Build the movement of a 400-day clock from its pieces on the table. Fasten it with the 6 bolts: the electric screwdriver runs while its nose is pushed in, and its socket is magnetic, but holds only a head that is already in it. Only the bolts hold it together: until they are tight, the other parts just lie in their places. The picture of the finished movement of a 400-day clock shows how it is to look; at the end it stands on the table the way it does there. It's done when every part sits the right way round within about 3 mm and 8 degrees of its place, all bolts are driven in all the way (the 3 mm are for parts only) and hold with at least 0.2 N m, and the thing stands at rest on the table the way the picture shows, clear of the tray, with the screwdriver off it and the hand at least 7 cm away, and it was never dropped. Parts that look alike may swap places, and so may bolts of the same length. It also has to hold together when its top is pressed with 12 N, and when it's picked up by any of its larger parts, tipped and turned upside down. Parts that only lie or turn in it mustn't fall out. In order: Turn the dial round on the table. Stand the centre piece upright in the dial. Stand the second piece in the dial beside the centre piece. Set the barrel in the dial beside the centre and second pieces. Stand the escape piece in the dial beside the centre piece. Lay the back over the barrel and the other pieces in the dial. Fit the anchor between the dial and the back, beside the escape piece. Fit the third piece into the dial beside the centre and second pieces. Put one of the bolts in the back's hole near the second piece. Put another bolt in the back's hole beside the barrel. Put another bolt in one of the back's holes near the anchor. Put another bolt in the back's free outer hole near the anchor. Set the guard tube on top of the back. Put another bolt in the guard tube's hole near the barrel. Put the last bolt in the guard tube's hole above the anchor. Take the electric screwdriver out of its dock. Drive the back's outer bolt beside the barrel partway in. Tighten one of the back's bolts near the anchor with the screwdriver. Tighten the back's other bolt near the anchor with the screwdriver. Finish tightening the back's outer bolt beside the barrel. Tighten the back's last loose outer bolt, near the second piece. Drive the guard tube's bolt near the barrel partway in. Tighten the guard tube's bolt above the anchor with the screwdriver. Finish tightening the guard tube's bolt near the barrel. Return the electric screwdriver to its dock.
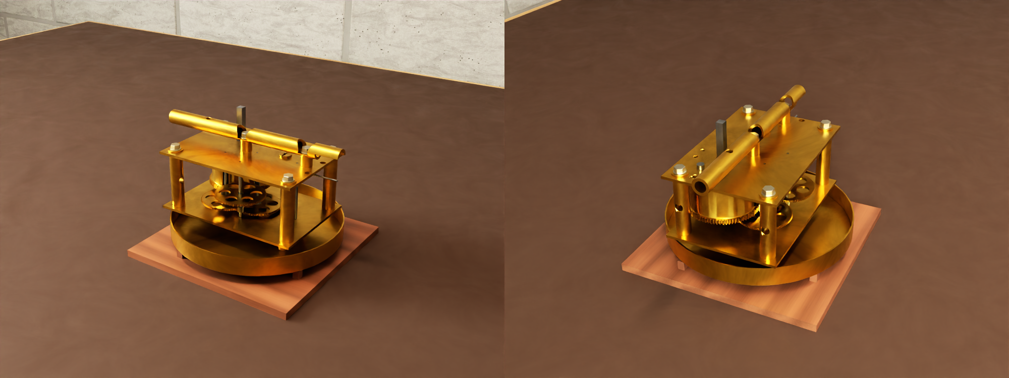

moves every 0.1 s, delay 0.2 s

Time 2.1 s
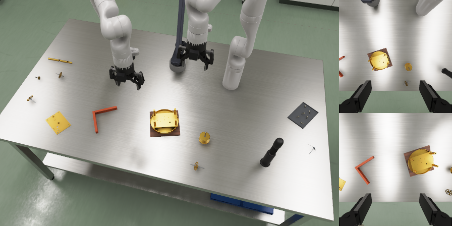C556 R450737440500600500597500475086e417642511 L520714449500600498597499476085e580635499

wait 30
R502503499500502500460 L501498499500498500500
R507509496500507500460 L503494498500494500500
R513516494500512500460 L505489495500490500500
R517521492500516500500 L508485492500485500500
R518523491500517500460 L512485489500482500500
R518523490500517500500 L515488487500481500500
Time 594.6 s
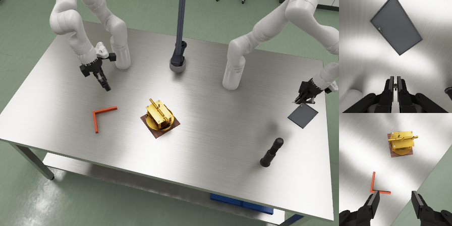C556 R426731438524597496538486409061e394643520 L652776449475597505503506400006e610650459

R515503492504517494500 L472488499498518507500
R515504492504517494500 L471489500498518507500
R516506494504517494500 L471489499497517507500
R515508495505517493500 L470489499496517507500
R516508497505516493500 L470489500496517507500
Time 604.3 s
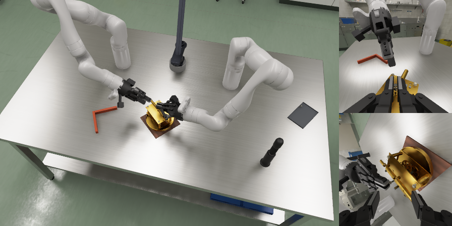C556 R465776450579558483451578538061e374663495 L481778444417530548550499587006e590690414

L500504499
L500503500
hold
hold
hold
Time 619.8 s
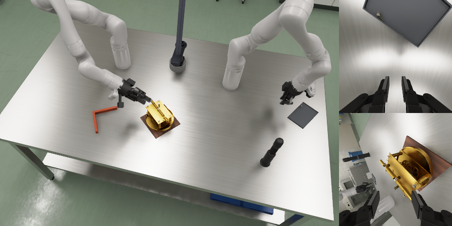C556 R465776450579558483451578538061e374663495 L644792462485598512479509403024e605652453

L529503502499483493500
L529503503498483493500
L529503502498483493500
L528503503497483494500
L527503503497484494500
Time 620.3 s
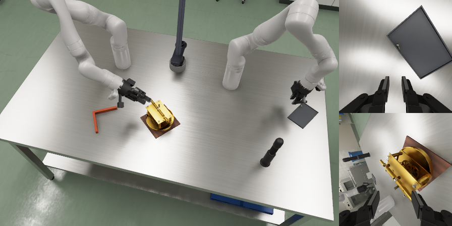C556 R465776450579558483451578538061e374663495 L659794464495600507511508401024e610655450

L527503503497484494500
L523503501497487495500e509507495
L516502501498491497500
L508500501499495498500
hold
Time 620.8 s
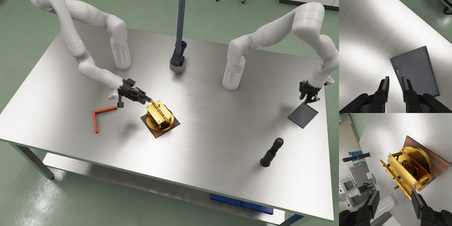C556 R465776450579558483451578538061e374663495 L673796465504600502540501408024e617659449

L500500500
L500500499500500500500
hold
hold
hold
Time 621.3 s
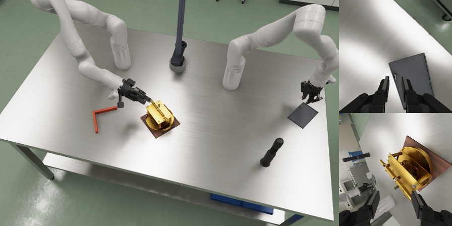C556 R465776450579558483451578538061e374663495 L675796465505600502544499410024e617660448

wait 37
L500500500500500500489
L500504500
L501508500
L501514501500501500500
L502516501
L500517501500501500500
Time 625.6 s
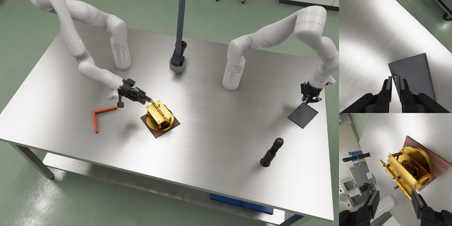C556 R465776450579558483451578538061e374663495 L675798465505600502544499410013e618661447

L501514500
L500510500
L500506500
L500503500
hold
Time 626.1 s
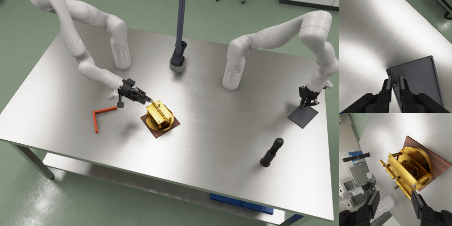C556 R465776450579558483451578538061e374663495 L675805466505600502543500410013e624664446

hold
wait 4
L500500500500501500487
L500500500500500500500
hold
hold
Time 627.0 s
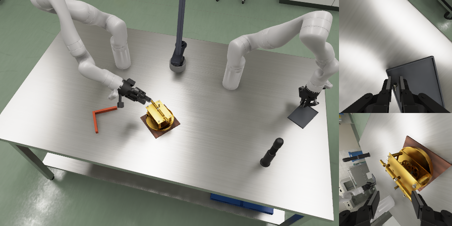C556 R465776450579558483451578538061e374663495 L675806465505600502542499409013e625665446

hold
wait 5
Le506493514
hold
hold
hold
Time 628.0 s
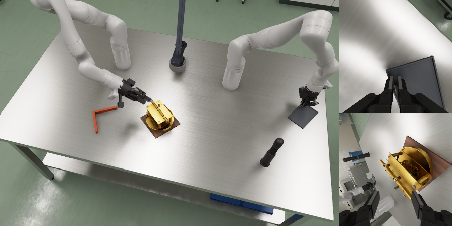C556 R465776450579558483451578538061e374663495 L675806466505600502543499410006e625664448

hold
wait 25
L500496500
L500490500
L498483500500502501500
L496478499501505502500
